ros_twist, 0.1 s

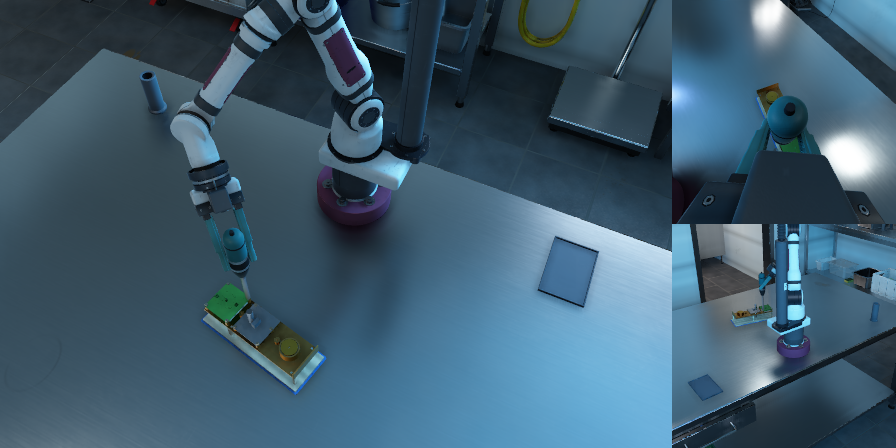R 367 -57 213, 41 49 -77, 76 -64 0, 36. Camera 804 348 1128, -52 -25 -82, -44 90 0

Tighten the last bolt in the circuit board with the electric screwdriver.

twist: {linear: {x: 0.026, y: -0.044, z: 0.044}, angular: {x: 0.00, y: 0.00, z: 0.00}}
gripper: {position: 0.000}
